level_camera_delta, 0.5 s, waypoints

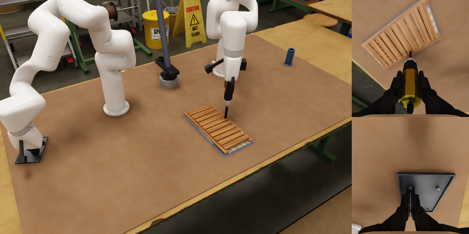R -578 868 850, -3 98 22, -99 0 -12, 2. L 220 698 1057, 1 100 1, -1 -1 100, 33. Camera 900, 0 64 77, 100 1 0

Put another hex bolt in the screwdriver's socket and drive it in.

R499501502491500499519 L500504501500500500467
